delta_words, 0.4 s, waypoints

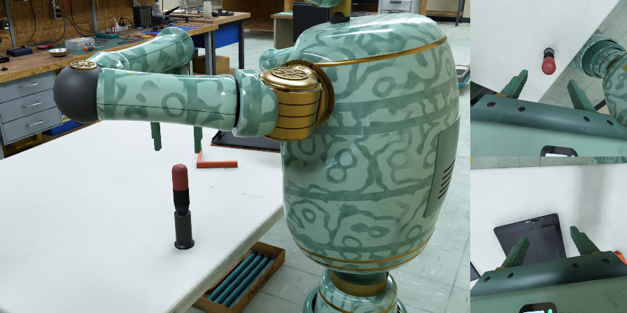R 162 544 1607, 24 97 -8, -32 0 -95, 82. L -132 393 1012, 0 100 0, 98 0 -19, 80. Base. Camera 648, -1 38 92, 100 2 0

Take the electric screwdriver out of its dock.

R right 0 L down 7 away 1 close 4
